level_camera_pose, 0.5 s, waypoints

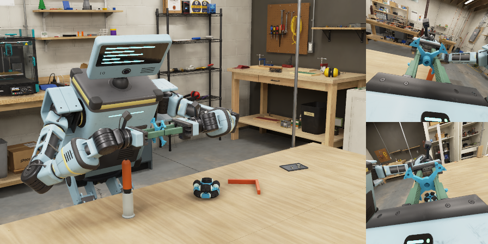R -97 388 1557, 80 0 60, 60 1 -80, 34. L -76 388 1573, -82 0 -58, -58 -1 82, 37. Base. Camera 707, 0 22 98, 100 1 0
R476597639580500560560501420034 L481597643418500442442499582037 B500500500

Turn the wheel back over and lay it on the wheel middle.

R476597639580500560560501420024 L481597643418500443443499582000
